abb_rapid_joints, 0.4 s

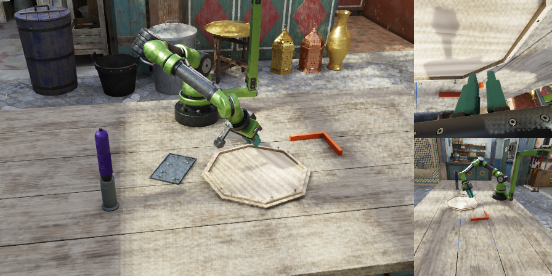R joints 45 60 71 106 -43 76 -118, 326 134 833, -40 48 -78, -78 -63 2, 16. Camera 1481 -205 1527, -86 14 -50, 16 99 1
MoveAbsJ [45.2,60.3,70.8,106.5,-43.2,76.2,-118.4], vmax, fine, tool0;
g_MoveTo 16.1;

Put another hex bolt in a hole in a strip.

MoveAbsJ [61.6,55.8,69.7,111.5,-35.0,69.9,-118.3], vmax, fine, tool0;
g_MoveTo 13.1;
